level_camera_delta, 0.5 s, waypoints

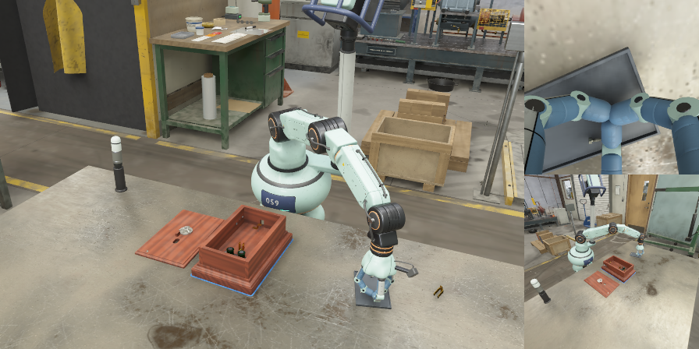R 330 897 1019, -1 100 -6, -87 -4 -49, 1, tips 0 -9 132, 5 3 131, -9 5 132. Base. Camera 907, 1 45 89, 100 -2 0

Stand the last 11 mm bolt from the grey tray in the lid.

R446432546507493502499t500505497i494496496m508496495 B500500500
